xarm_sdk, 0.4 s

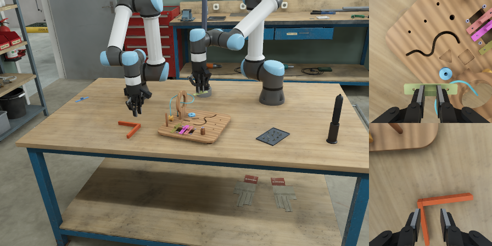R 509 -260 111, 0 1 -100, 96 -28 0, 30. L 345 39 181, 1 2 -100, 59 -81 -2, 17. Camera 1915 318 796, -87 -21 -46, -21 98 -5
right.set_servo_cartesian([509.0, -259.7, 111.4, -179.8, -0.4, 73.7])
right.set_gripper_position(297)
left.set_servo_cartesian([344.7, 39.0, 181.1, -179.1, -1.1, 36.3])
left.set_gripper_position(166)

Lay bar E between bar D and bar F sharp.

right.set_servo_cartesian([461.1, -346.4, 105.7, -180.1, 0.0, 71.5])
left.set_servo_cartesian([434.7, 39.6, 146.1, -179.1, -2.0, 55.0])
left.set_gripper_position(99)
